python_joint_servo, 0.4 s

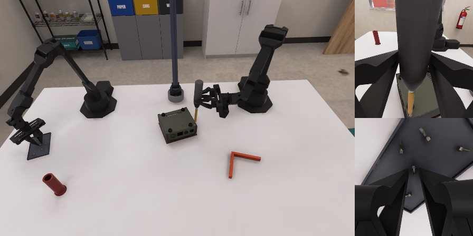R joints -39 13 115 0 51 78, 341 -700 17, 1 -1 -100, 89 -46 1, 14. L joints 35 0 124 104 61 53, 303 93 242, -5 -99 -9, -100 5 -2, 35. Camera 974 6 810, -70 0 -71, 2 100 -2
right.servo_j([-0.685, 0.228, 2.009, -0.002, 0.895, 1.363])
right.gripper.move(0.014)
left.servo_j([0.603, -0.004, 2.168, 1.819, 1.065, 0.920])
left.gripper.move(0.035)

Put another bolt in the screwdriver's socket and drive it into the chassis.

right.servo_j([-0.686, 0.231, 2.016, 0.001, 0.887, 1.356])
right.gripper.move(0.011)
left.gripper.move(0.025)
